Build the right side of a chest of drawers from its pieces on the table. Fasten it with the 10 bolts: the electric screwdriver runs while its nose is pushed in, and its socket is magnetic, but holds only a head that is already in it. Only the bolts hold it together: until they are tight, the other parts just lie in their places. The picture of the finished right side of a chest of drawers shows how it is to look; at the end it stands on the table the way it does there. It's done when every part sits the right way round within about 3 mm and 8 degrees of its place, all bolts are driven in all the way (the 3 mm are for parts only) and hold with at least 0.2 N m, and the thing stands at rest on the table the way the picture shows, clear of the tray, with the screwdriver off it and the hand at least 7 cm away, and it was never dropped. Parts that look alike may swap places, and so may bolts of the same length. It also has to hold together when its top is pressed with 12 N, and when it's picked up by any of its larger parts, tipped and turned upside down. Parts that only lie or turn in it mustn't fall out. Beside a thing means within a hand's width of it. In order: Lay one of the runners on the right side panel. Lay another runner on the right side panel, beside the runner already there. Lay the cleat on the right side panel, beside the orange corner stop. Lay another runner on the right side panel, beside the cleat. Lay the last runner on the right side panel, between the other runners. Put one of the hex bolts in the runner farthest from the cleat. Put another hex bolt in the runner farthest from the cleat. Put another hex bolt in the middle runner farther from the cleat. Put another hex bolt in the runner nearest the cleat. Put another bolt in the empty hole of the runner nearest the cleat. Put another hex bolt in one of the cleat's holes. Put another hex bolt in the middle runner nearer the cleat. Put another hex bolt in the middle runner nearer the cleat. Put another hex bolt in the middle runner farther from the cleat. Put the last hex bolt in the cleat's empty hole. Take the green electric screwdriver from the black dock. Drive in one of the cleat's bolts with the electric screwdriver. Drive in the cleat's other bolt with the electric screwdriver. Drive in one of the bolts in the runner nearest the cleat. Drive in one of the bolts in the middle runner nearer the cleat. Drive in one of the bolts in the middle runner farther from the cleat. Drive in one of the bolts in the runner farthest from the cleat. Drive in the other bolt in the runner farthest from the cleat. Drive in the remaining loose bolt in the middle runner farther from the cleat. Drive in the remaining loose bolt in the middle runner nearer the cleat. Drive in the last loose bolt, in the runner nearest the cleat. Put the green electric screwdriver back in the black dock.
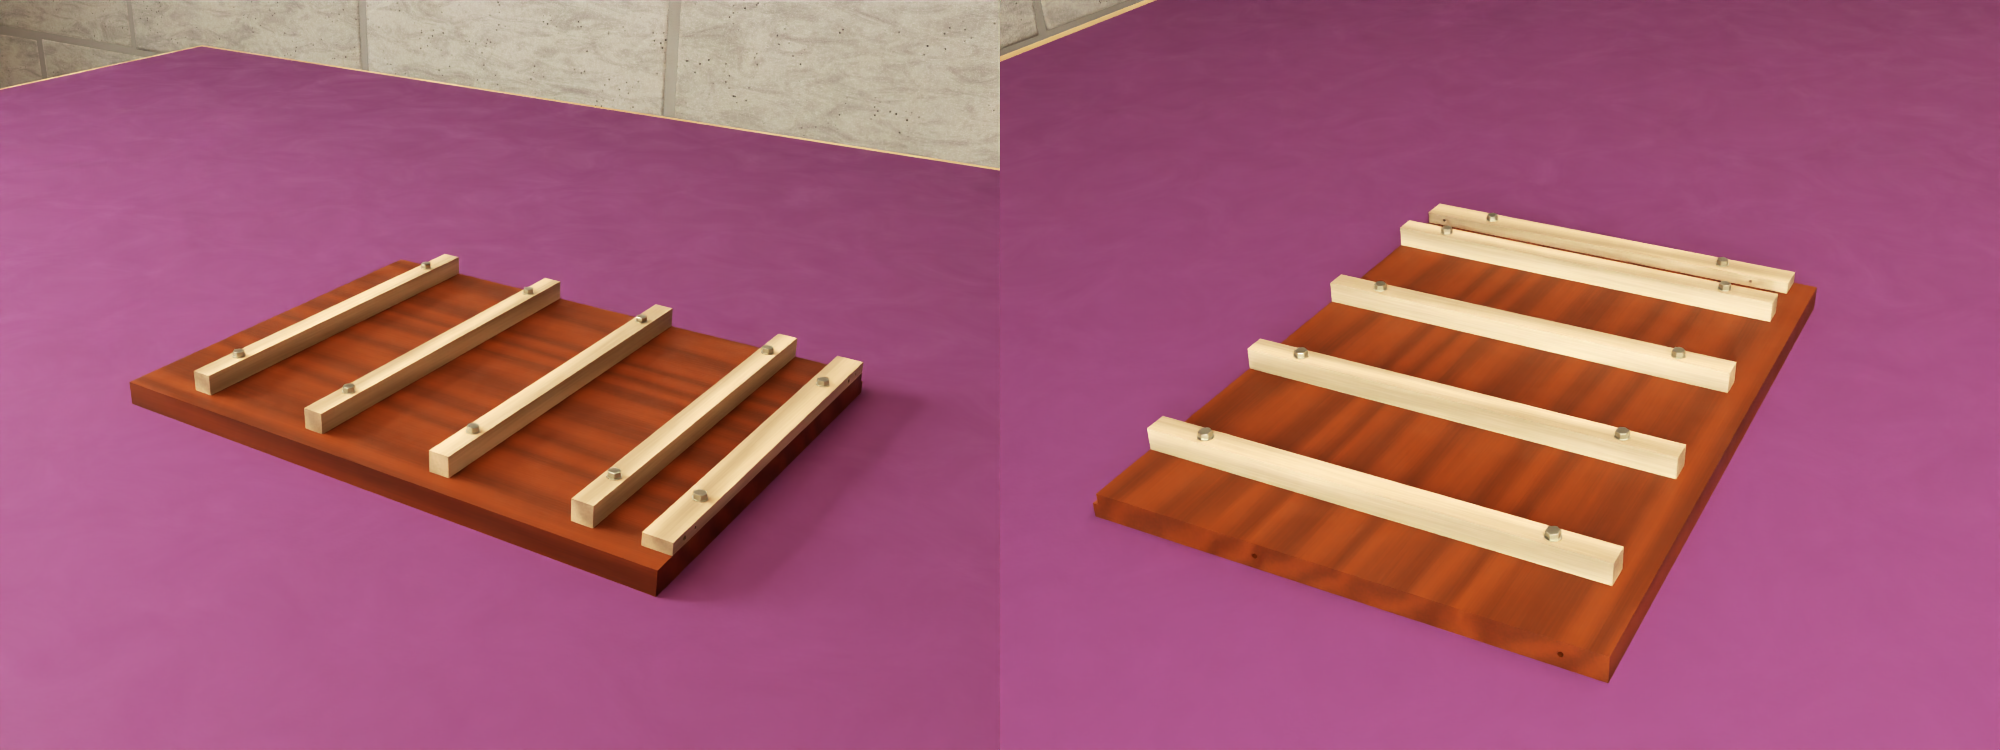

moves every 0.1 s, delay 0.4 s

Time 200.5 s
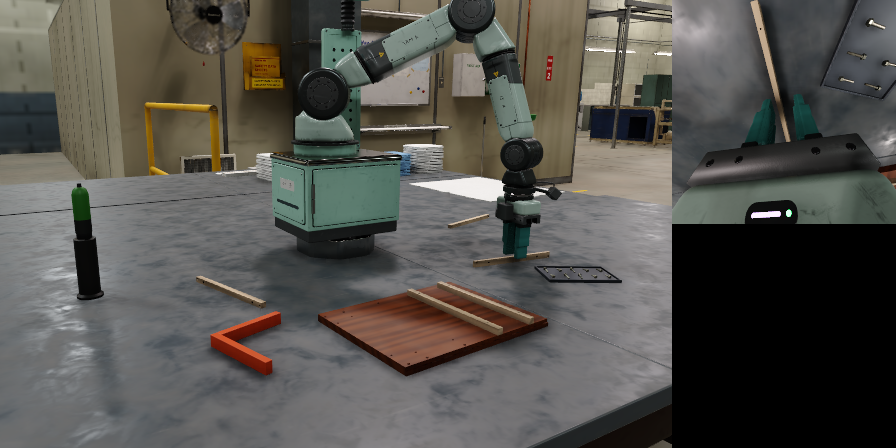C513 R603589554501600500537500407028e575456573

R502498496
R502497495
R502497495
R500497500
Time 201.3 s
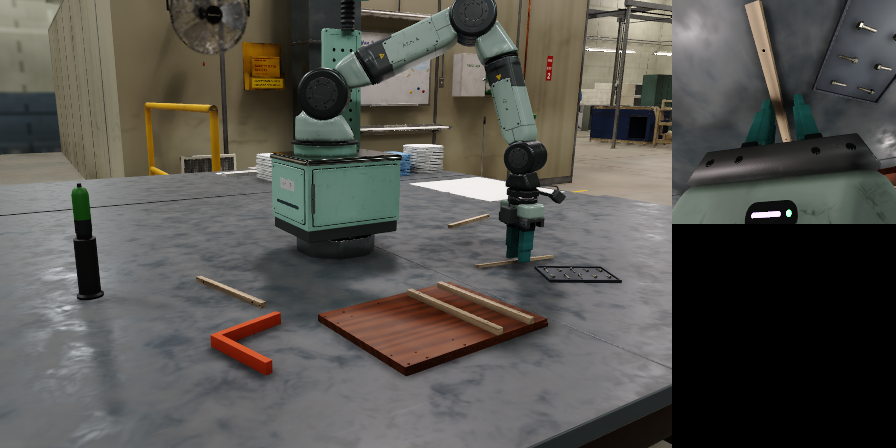C513 R605589552501600500537500407028e576456571

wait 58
R500502500
R501505500
R501506500
R501507500
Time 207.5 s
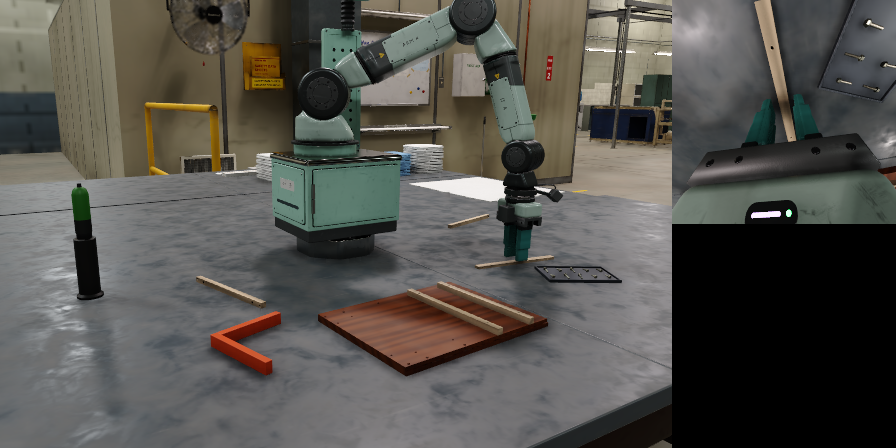C513 R604589553501600500537500407028e576456572

R500505500
hold
hold
R500500500500500500472
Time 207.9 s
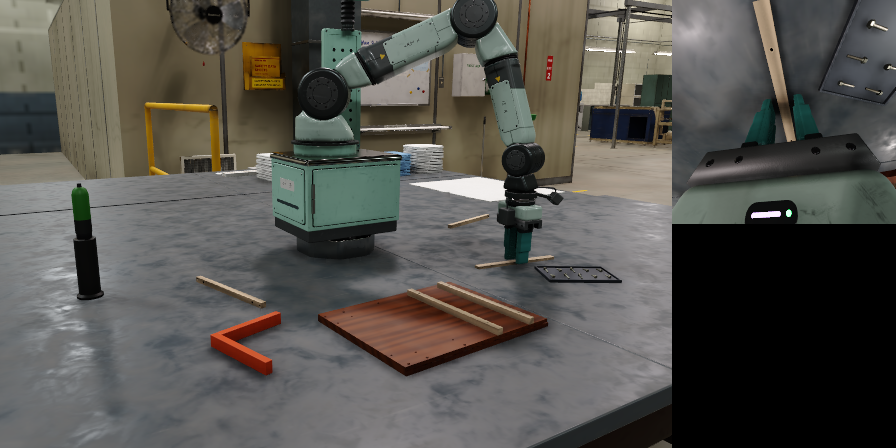C513 R604591553501600500537500407028e577458572

hold
hold
hold
hold
hold
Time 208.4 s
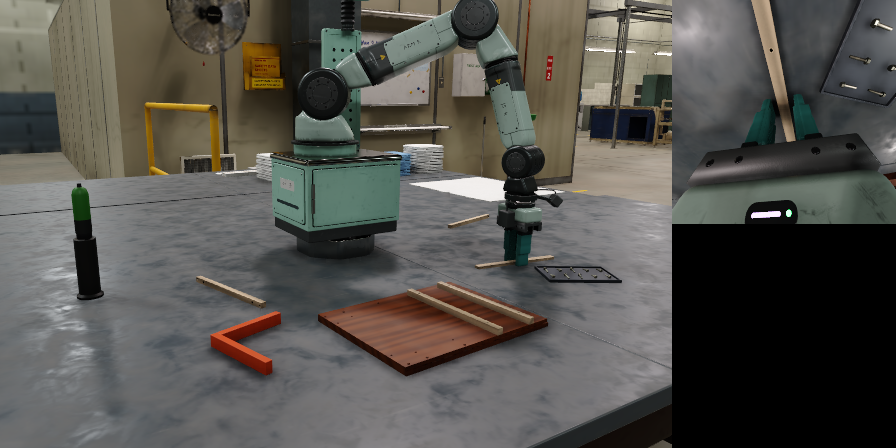C513 R604592553501600500537500407019e577458572

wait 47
R500498500
R499493499
R497486497500499500500
R491478490500495501500
R483473480500490501500
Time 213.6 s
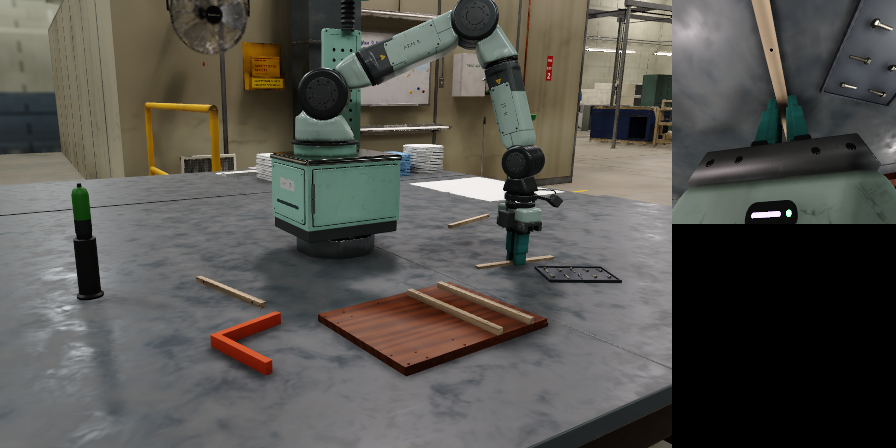C513 R604592553501600500537500407013e577458572

R475475471500487500500
R470478465500484500500
R468482463500482500500
R467486462500482500500
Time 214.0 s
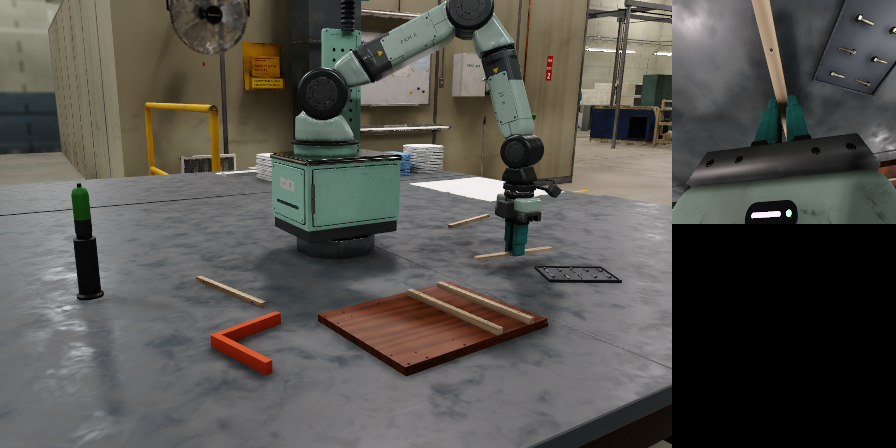C513 R600583549500600500544500410013e572450569

R467489462500483500500
R466491462500482501500
R466493462500482501500
R467494463500482500500
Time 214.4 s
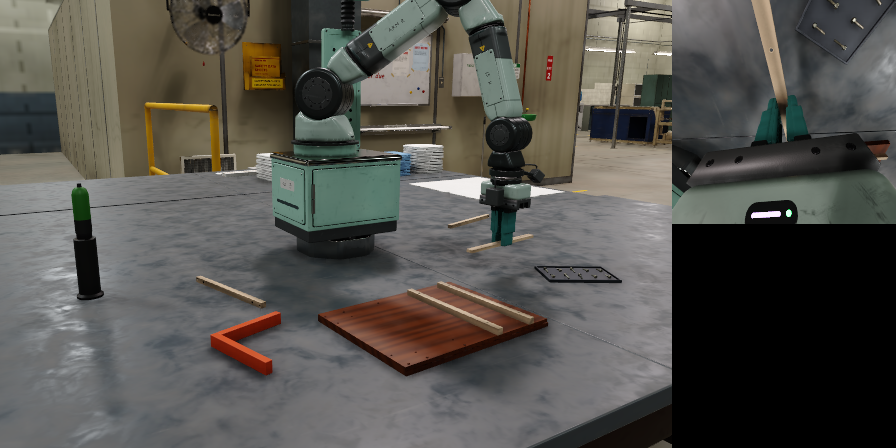C513 R587575533501600500565500424013e562441554

R466496462500482500500
R466497463500482500500
R467499462500482500500
R469501462500482500500
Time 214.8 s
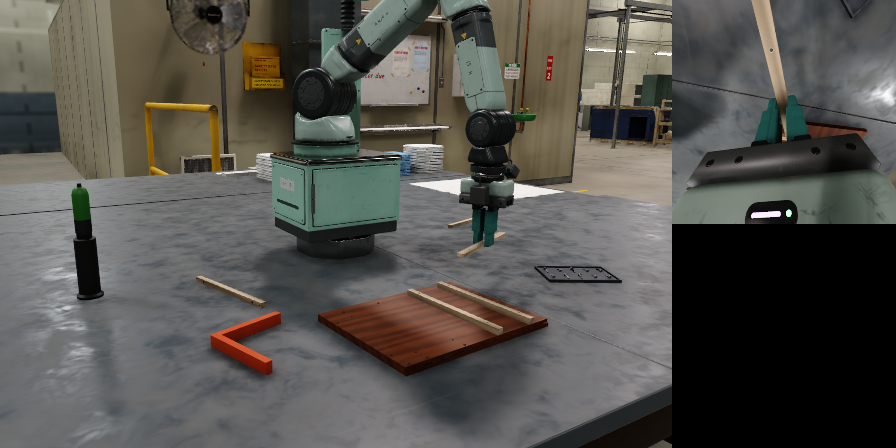C513 R572572517501600500583500445013e550438540

R469501461500483500500
R468501461499483500500
R468502462499482500500
R467503461500482500500
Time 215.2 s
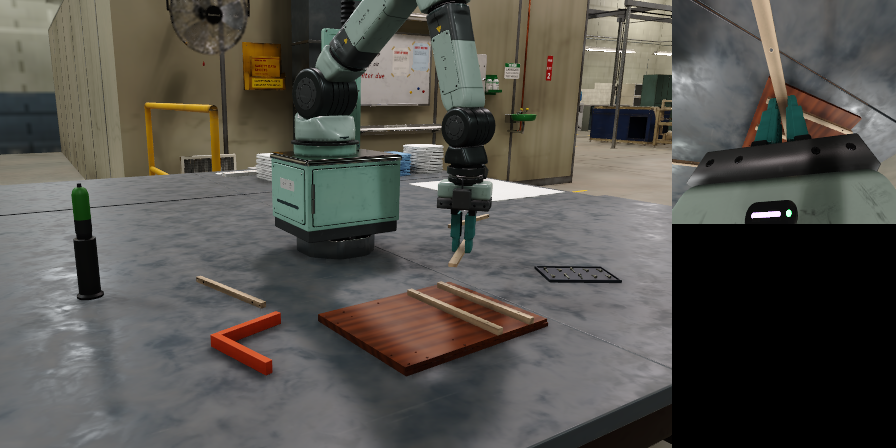C513 R558571500501600501595500470013e537438526

R468503462500482500500e464511475
R467504461500482500500
R467505461500482500500
R468506464499483500500
